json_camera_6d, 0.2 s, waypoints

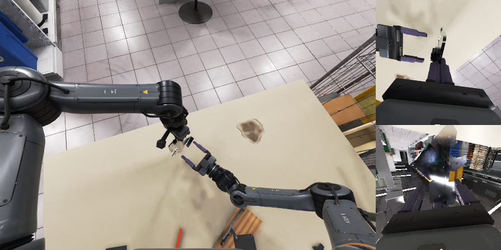R 9 121 736, -75 -59 31, -64 77 -6, 75. L -39 50 669, 5 41 91, -74 -60 31, 5. Base. Head 0 69. Camera 893, 0 -36 -93
{"right": {"position": [0.009, 0.121, 0.736], "rotation": [0.198, 0.242, 0.950, -0.636, 0.769, -0.063], "gripper": 0.075}, "left": {"position": [-0.039, 0.050, 0.669], "rotation": [-0.668, 0.691, -0.278, -0.743, -0.595, 0.306], "gripper": 0.005}, "base": [0.000, 0.000, 0.000], "head": [0.001, 1.201]}

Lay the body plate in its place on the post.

{"right": {"position": [-0.001, 0.113, 0.740], "rotation": [0.200, 0.244, 0.949, -0.635, 0.770, -0.064], "gripper": 0.075}, "left": {"position": [-0.039, 0.049, 0.666], "rotation": [-0.668, 0.690, -0.280, -0.743, -0.594, 0.308], "gripper": 0.000}, "base": [0.000, 0.000, 0.000], "head": [0.002, 1.201]}
